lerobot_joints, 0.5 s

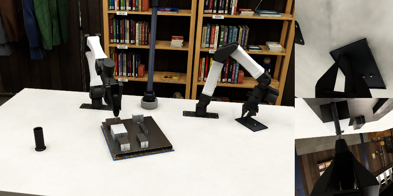R joints 31 -22 138 -1 90 0, 379 -108 154, 78 47 -42, -51 86 0, 32. L joints -78 12 116 68 81 -86, 92 531 20, 8 -31 -95, 14 95 -29, 17. Camera 1689 208 791, -91 -12 -40, -14 99 2
{"right_j1.pos": 31.1, "right_j2.pos": -21.6, "right_j3.pos": 137.6, "right_j4.pos": -1.0, "right_j5.pos": 90.2, "right_j6.pos": 0.3, "right_grip.pos": 43, "left_j1.pos": -77.6, "left_j2.pos": 12.3, "left_j3.pos": 116.1, "left_j4.pos": 68.0, "left_j5.pos": 81.5, "left_j6.pos": -85.9, "left_grip.pos": 23}

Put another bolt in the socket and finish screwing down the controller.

{"right_j1.pos": 31.1, "right_j2.pos": -21.6, "right_j3.pos": 137.7, "right_j4.pos": -1.1, "right_j5.pos": 90.2, "right_j6.pos": 0.3, "right_grip.pos": 30, "left_j1.pos": -77.9, "left_j2.pos": 11.4, "left_j3.pos": 114.3, "left_j4.pos": 68.7, "left_j5.pos": 81.0, "left_j6.pos": -80.3, "left_grip.pos": 18}
